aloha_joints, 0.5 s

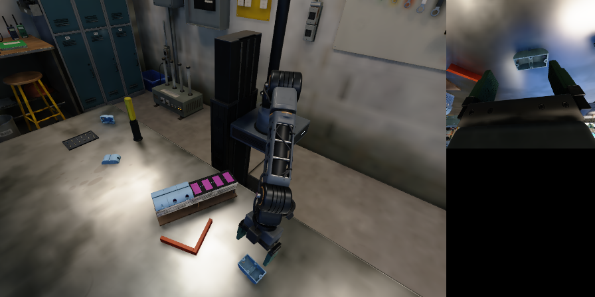R joints 60 54 73 -12 43 45, 337 -531 839, -4 -23 -97, 99 -12 -1, 94. Torso joints 480. Base. Camera 484 -862 1476, -50 60 -62, 76 65 2
[1.043, 0.948, 1.275, -0.209, 0.751, 0.793, 1.00, 0.480, 0.000, 0.000, 0.000]

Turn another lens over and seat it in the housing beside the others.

[1.023, 1.030, 1.136, -0.181, 0.815, 0.773, 1.00, 0.480, 0.000, 0.000, 0.000]
